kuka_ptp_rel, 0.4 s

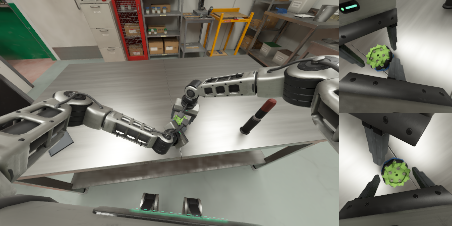R joints 87 13 -119 76 99 -51 -111, 484 -23 38, 3 17 -98, 16 97 18, 88. L joints 66 19 -117 105 -4 -58 -112, 430 -39 29, 68 -41 -60, -70 -59 -40, 0. Torso joints 415. Base. Head 5 50. Camera 117 7 524, 64 6 -77, 9 -100 0

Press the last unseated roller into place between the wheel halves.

L: PTP_REL {A1 -0.26, A2 -0.24, A3 -0.01, A4 -1.83, A5 -0.24, A6 1.49, A7 0.20}
